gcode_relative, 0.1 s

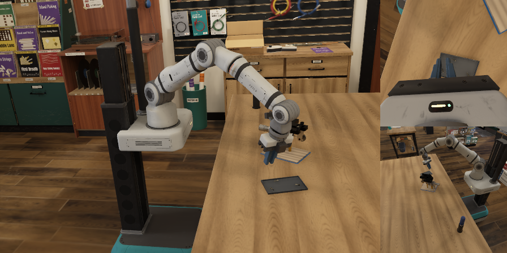R 549 -350 98, -24 24 -94, 84 54 -7, 11. Base. Camera 529 -1617 758, -19 91 -38, 98 18 -7

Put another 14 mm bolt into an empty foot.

G91 G1 X1.1 Y-10.2 Z-13.8 A-2.6 B-2.2 C3.9 S11.0
